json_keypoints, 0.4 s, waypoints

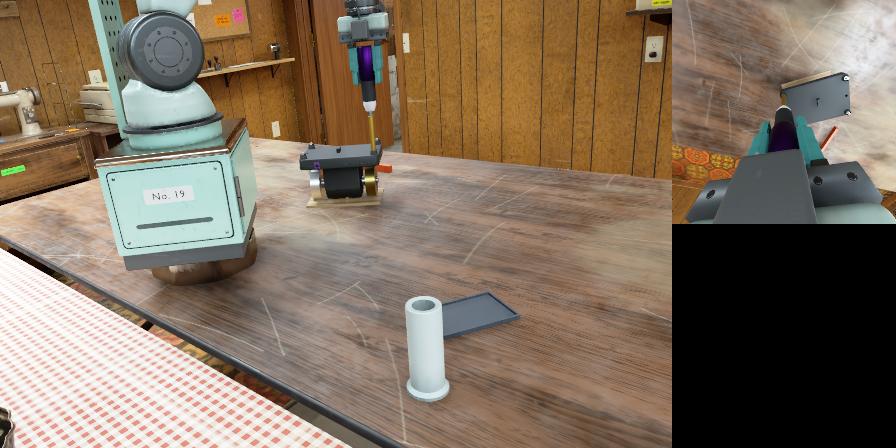R 347 226 277, 0 0 -100, -96 29 0, 35. Camera 243 -975 408, 0 94 -35, 99 -4 -10
{"arm": {"points": [347.0, 225.9, 396.7, 373.3, 217.7, 276.7, 320.6, 233.5, 276.6]}}

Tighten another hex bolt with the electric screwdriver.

{"arm": {"points": [345.3, 226.3, 420.7, 355.0, 223.9, 300.7, 335.8, 229.5, 300.7]}}
